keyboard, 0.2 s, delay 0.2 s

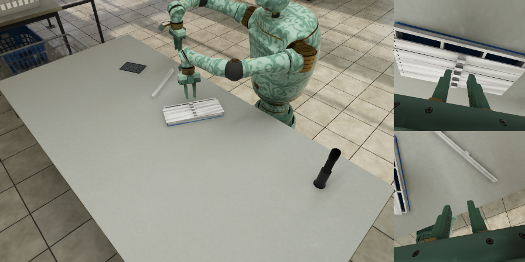R -111 739 1420, 0 100 0, -52 0 85, 30. L -40 876 1166, 8 95 -29, 96 1 27, 30. Base. Camera 965, -1 70 72, 100 1 0

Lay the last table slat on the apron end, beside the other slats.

L> r38 w1 i4 j1
